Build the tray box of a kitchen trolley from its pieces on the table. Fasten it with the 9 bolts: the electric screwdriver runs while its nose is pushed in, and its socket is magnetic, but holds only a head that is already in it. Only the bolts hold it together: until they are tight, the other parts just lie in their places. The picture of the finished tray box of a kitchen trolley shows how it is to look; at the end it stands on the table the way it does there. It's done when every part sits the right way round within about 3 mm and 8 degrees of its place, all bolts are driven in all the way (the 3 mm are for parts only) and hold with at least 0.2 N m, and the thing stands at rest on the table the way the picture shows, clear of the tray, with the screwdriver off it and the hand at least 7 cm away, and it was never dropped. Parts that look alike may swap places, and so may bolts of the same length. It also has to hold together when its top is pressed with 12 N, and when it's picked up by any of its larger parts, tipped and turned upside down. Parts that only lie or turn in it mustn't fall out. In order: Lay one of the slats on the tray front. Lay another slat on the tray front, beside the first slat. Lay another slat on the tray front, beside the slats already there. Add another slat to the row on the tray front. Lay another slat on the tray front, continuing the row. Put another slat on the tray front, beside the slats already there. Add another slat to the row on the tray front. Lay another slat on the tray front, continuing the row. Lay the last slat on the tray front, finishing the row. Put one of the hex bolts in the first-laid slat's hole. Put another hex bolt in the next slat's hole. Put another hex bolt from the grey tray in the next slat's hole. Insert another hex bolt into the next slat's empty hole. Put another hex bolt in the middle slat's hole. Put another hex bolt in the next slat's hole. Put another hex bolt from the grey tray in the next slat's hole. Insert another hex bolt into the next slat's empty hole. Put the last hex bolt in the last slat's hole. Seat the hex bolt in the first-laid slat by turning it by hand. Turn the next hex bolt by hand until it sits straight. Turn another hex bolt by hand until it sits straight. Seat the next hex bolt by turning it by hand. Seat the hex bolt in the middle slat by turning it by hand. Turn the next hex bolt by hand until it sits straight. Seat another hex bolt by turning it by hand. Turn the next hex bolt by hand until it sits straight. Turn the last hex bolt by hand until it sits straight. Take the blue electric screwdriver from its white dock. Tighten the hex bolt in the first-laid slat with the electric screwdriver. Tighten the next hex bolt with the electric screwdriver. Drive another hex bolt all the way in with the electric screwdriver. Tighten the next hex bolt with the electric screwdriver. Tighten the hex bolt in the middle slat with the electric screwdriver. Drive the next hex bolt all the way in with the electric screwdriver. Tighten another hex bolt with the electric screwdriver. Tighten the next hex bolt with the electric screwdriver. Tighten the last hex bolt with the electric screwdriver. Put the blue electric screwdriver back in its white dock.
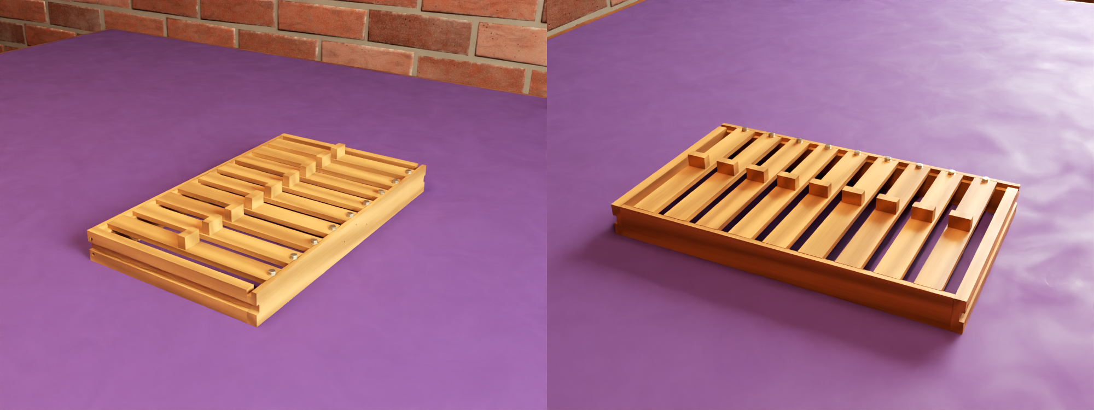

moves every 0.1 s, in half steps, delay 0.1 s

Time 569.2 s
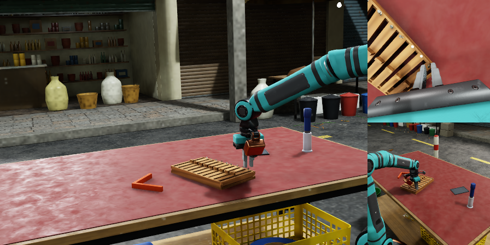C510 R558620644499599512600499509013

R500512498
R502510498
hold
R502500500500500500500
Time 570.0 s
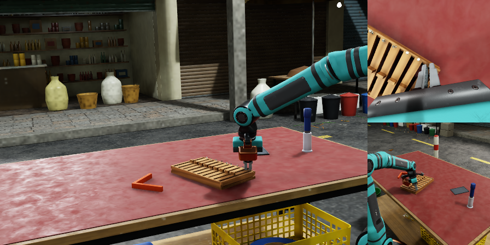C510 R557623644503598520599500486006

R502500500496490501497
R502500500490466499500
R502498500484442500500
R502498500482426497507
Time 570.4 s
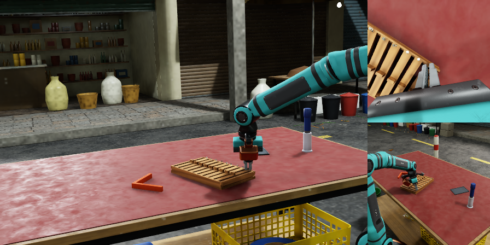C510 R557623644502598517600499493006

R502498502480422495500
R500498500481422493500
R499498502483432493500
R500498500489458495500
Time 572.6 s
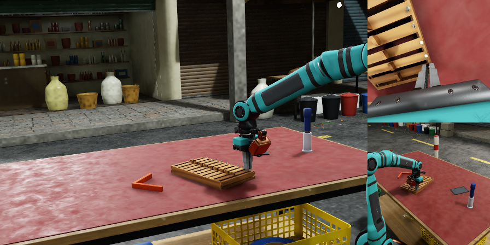C510 R557623645500600500583500555006

hold
hold
hold
hold
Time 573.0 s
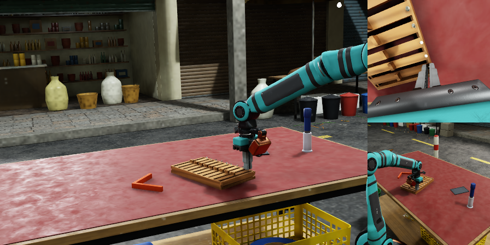C510 R557623645500600500583500555006

hold
hold
hold
hold
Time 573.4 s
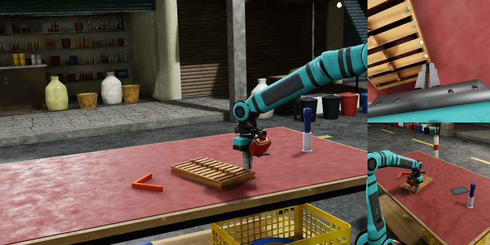C510 R557623645500600500583500555006

hold
hold
hold
hold
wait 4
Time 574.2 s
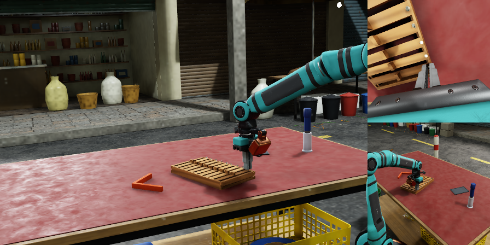C510 R557623645500600500583500555006

hold
hold
R501496498
hold
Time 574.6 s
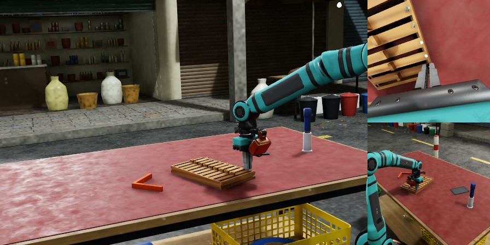C510 R557623645500600500583500555006

R501498498
R501500498
R501502498500510500500
R503500499502548501500
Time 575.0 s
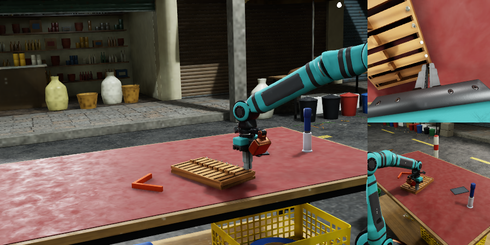C510 R557623645500600500583500555006

R503500499502590501500
R503500499502620501500
R503500499500630500500
R502500498500632500500
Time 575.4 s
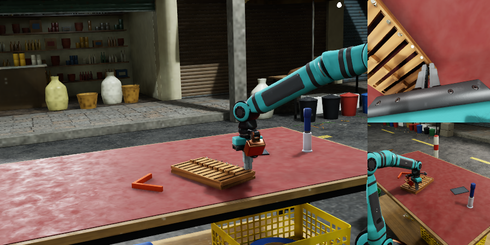C510 R557623645500600501597500523006

R502500498500634502500
R503500497501634502500
R504500498501634502500
R503500497500634503500
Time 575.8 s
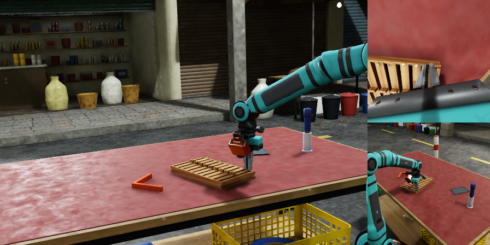C510 R558623645501600500577499436006

R502500497499634502500
R502500496499634502500
R501502496500634500500
R500502496502634500500
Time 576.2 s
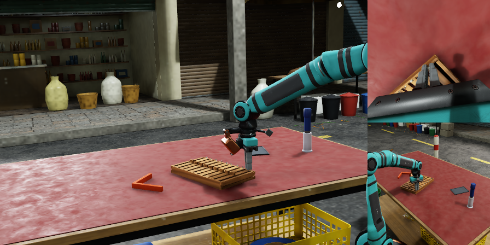C510 R558623644501600499503499400006

R499502496502634500500
R501502497501634502500
R501500497501634502500
R500500497501634501500
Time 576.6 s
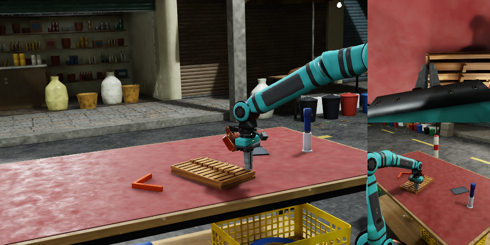C510 R558623644500600499428500431006

R499500497500634500500
R499500497500632500500
R498500498500630500500
R500500498500628500500
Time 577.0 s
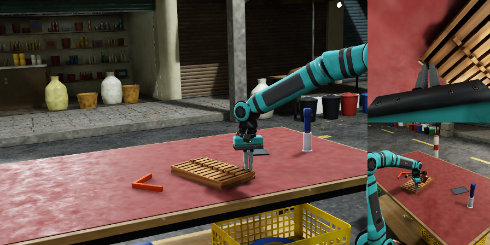C510 R557623644499600499400499507006

R500500500501626502500
R500500500501626502500
R500500500500628500500
R500500500500628500500
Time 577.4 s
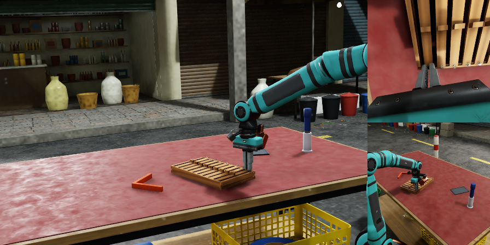C510 R557623644499600500435499576006

R500500500499628502500
R500500500499628502500
R502500500500628502500
R502500500500604500500
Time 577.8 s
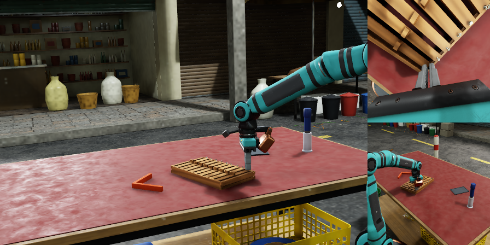C510 R557623644499600501509499600006

R502500499500560500500
R502500499500522500514
R502500499500504500507
hold
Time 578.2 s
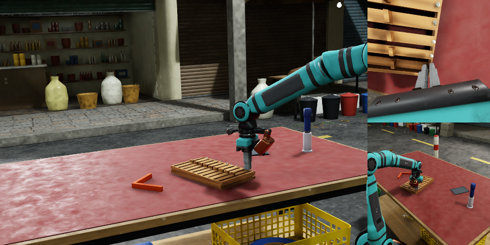C510 R557623644500600501553499585013

hold
hold
hold
hold
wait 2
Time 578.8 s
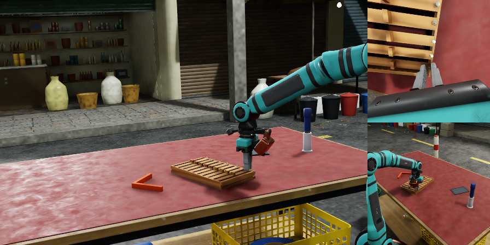C510 R557623644500600501553499585013

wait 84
R502494499
R502488499
R500484500500474500500
R500484500499430498500
R498488501498392497500
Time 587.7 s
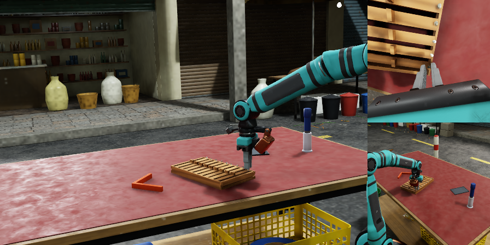C510 R557622644500600501546499589013

R499492503498372496500
R498496502501366494500
R498496504502366492500
R497496504504366491500
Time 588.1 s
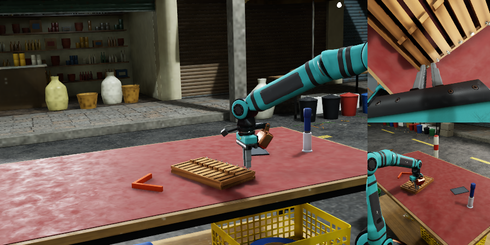C510 R557621645502600501470500595013

R498496505506366492500
R497498508510366493500
R495498507512366495500
R493498509514370496500
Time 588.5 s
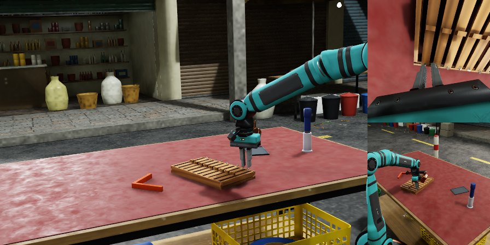C510 R556620646503600508409500541013

R494496508513374500500
R495496509512378503500
R497496508512384503500
R496498505511390505500
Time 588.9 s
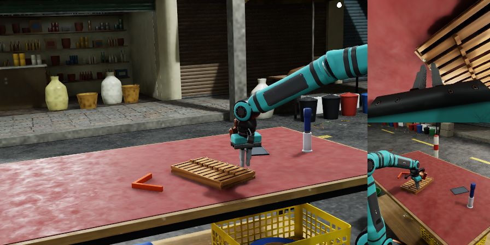C510 R555620648494599515406500465013

R497498505508396506500
R497498505505398506500
R497498506504400507500
R498498504503400508500
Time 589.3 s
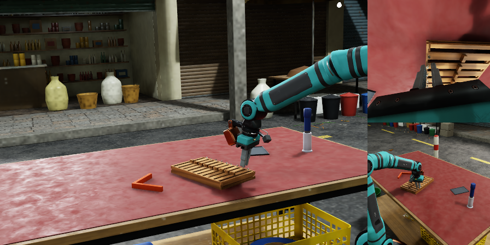C510 R554620649481598511447500415013

R498498505502400508500
R499498504501398508500
R499496504499396506500
R498496502498390506500
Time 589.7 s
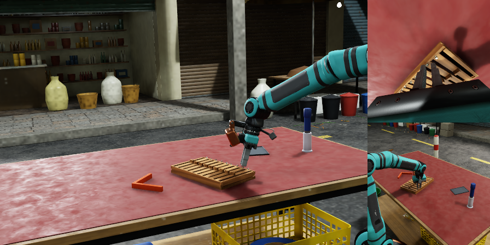C510 R553620650473596498508500400013

R498500500497382504500
R498504499497380501500
R500510500497414501500
R500512500498456499500
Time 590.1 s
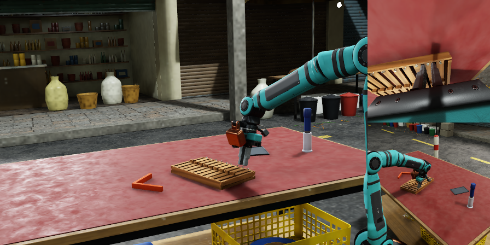C510 R553621651479596479571500430013

R501510499
R502506499
R502502499
R502500499500500500494
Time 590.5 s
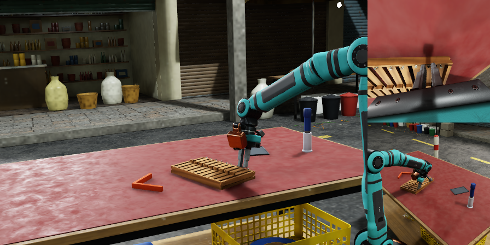C510 R553623651482596477578500438013

hold
hold
R502498499500500500497
hold
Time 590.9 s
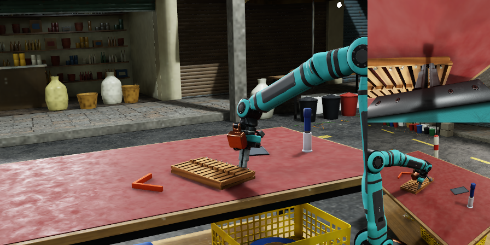C510 R553623651482596477578500438006

hold
R500498500500496500507
R499498498508466497500
R499498498515432493500
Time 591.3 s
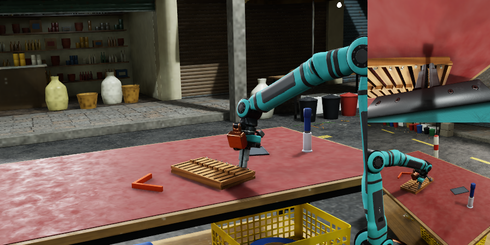C510 R553623651482596476579500439006

R499498496521408492500
R501498497523400492500
R501498496524400496500
R501496496524400500500
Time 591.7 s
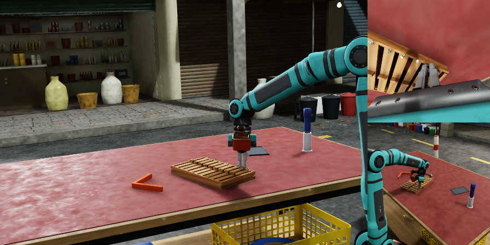C510 R553623650498599484599501490006

R502496496524400503500
R504496499521404507500
R502498499515434507500
R503498499507468503500
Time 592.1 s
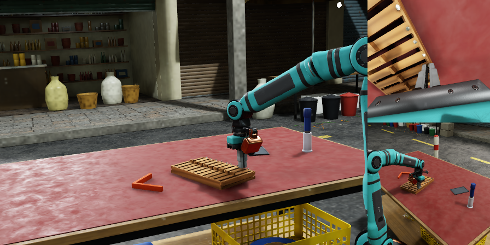C510 R553623650501600497590500543006

hold
hold
hold
hold
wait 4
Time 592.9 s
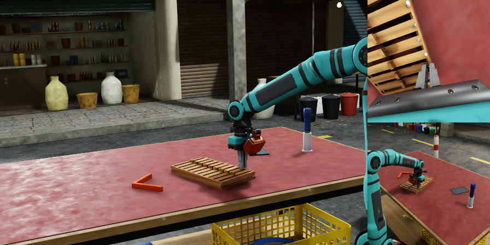C510 R553623650500600500583500555006

hold
hold
hold
hold
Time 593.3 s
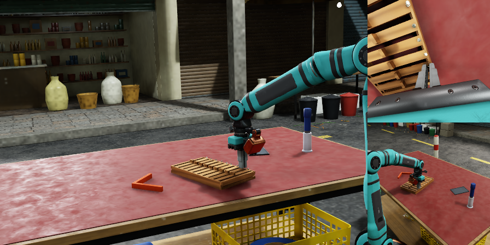C510 R553623650500600500583500555006

hold
hold
hold
hold
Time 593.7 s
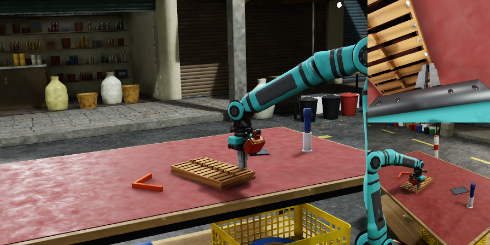C510 R553623650500600500583500555006

hold
hold
hold
hold
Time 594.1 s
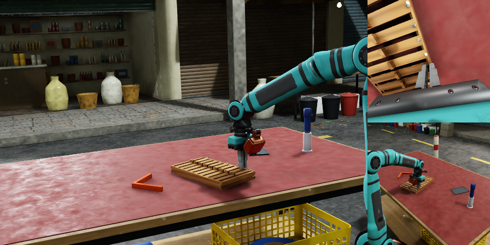C510 R553623650500600500583500555006

hold
hold
hold
hold
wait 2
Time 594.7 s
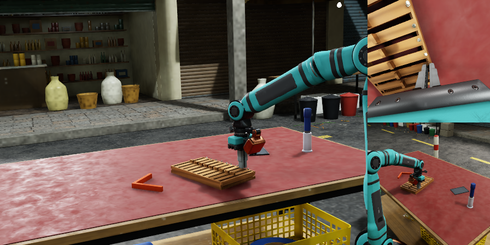C510 R553623650500600500583500555006

hold
hold
hold
hold
hold
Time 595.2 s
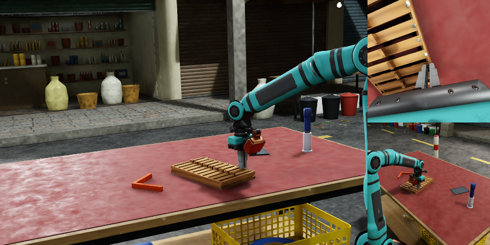C510 R553623650500600500583500555006

hold
hold
hold
R500498500
R500500500
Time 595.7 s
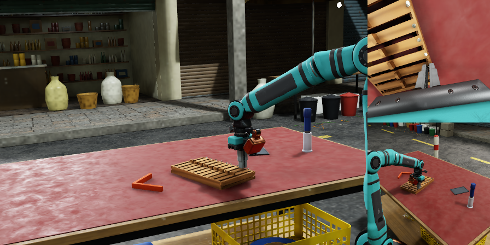C510 R553623650500600500583500555006

hold
R501500498502528501500
R501500498502570501500
R500500500502608501500
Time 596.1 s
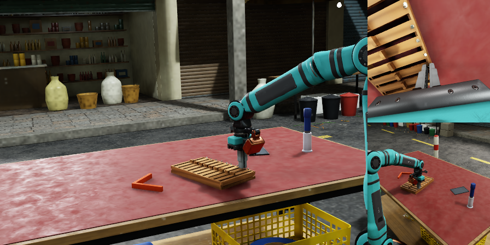C510 R553623650500600500588500547006

R500500500500624500500
R500500500500628500500
R500500500502630500500
R500500500502632502500
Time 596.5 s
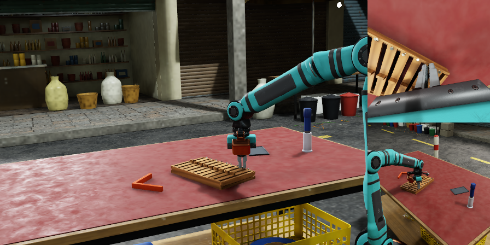C510 R552623650501600500596499474006

R500500500501634502500
R500500500501634502500
R501500501501634501500
R502500501502634501500
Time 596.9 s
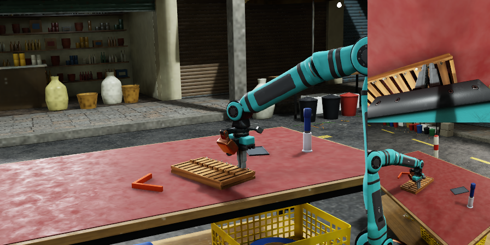C510 R552623650501600500554499416006

R502500501501634503500
R502500500500634502500
R502502500500634502500
R502502499500634500500
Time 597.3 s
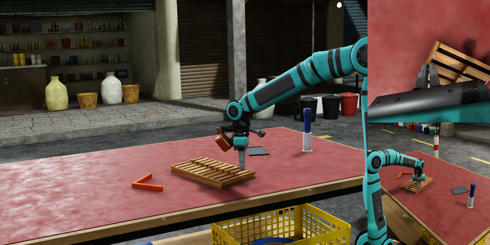C510 R552623651501600499464499407006

R504502498502634499500
R502502499501634502500
R503502500502634501500
R503502499502634501500
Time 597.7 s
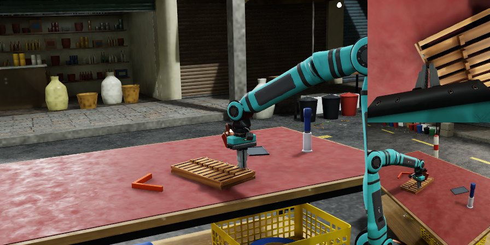C510 R553623651500600499407500464006

R502500499500634500500
R502502498500634500500
R504502497500632502500
R503502497501630502500
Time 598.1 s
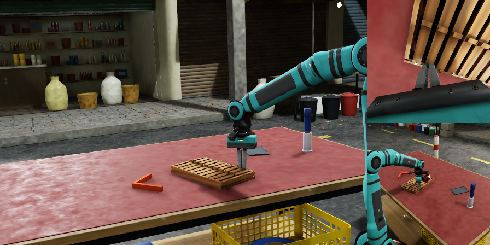C510 R553623651499600499411500545006

R502502496500628500500
R501500496500628500500
R502500497500628500500
R502500496499628502500
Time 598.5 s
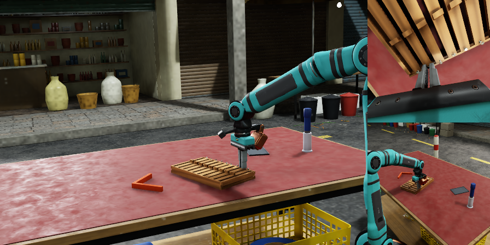C510 R553623651500600501471499596006

R501500496498628502500
R500500496498620502500
R499500496500582500500
R501500497500540500515
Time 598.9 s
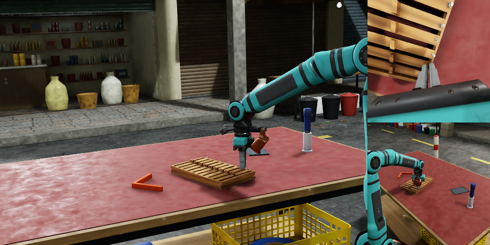C510 R553623650500600501538500592006

R501500497500510500507
hold
hold
hold
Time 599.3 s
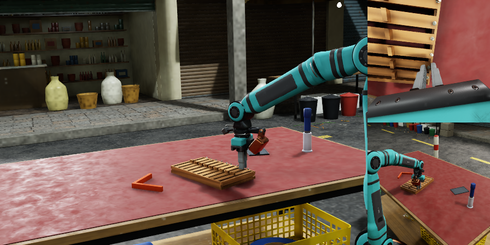C510 R553623650500600501554499584013

hold
hold
hold
hold
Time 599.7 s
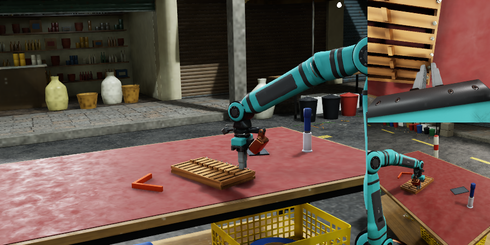C510 R553623650500600501554499584013

hold
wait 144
R502496499
R502490499
R502484499500490500500
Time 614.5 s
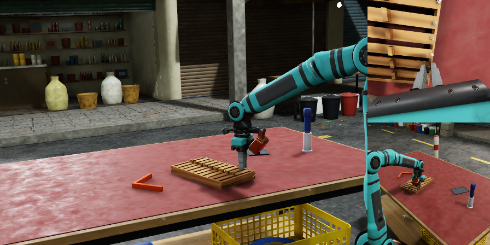C510 R553623650500600501554500584013

R503482501500452500500
R501486502499408498500
R499490503498380496500
R499494503500370494500
